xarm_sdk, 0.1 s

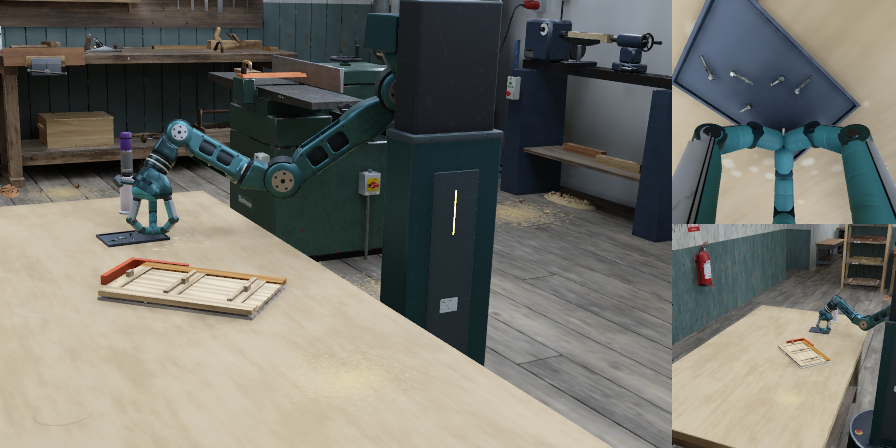R 270 540 11, 0 0 -100, 24 -97 0, 2, tips 0 -10 135, 7 4 135, -8 5 134. Base. Camera -1737 1104 593, 86 -45 -26, -46 -89 3
arm.set_servo_cartesian([270.2, 540.2, 10.9, -179.7, 0.0, 13.8])
arm.set_gripper_position(9)
arm.move_thumb(0.0, -9.5, 135.3)
arm.move_index(7.3, 4.2, 134.9)
arm.move_middle(-8.1, 4.7, 134.3)
base.move(0.0, 0.0, 0.0)

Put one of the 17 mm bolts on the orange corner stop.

arm.set_servo_cartesian([252.2, 547.7, 30.8, -180.0, 1.3, 14.1])
arm.set_gripper_position(0)
arm.move_thumb(0.0, -8.2, 134.1)
arm.move_index(2.8, 2.2, 131.3)
arm.move_middle(-5.1, 4.7, 132.2)
